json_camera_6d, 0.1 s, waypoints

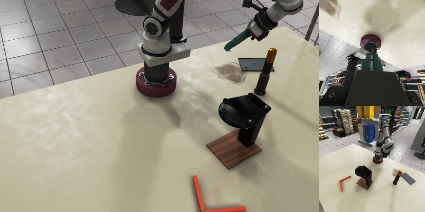R 235 -203 1073, -56 38 74, -44 62 -65, 6. Camera 871, 2 -72 -69
{"arm": {"position": [0.235, -0.203, 1.073], "rotation": [0.702, 0.689, 0.183, -0.437, 0.619, -0.652], "gripper": 0.006}}

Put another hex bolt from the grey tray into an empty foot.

{"arm": {"position": [0.218, -0.191, 1.050], "rotation": [0.486, 0.867, 0.107, -0.722, 0.468, -0.509], "gripper": 0.005}}
